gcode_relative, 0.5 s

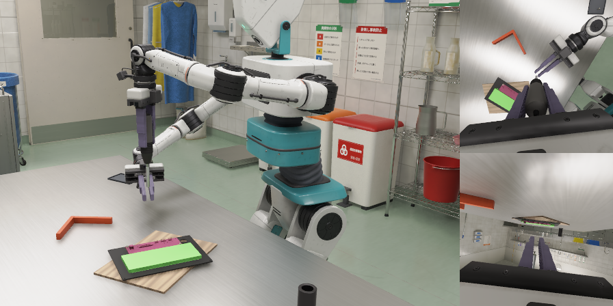R 520 24 847, 14 96 -23, -99 14 0, 12. L 522 39 1027, 0 0 -100, -67 -74 0, 38. Base. Camera 831 1484 1400, -36 -89 -27, -93 37 1

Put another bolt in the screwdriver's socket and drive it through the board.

T1 G91 G1 X-4.5 Y17.0 Z16.1 A-8.1 B1.3 C-0.6 S14.4
T2 G91 G1 X-11.2 Y53.5 Z0.5 A0.1 B-0.2 C6.8 S27.9
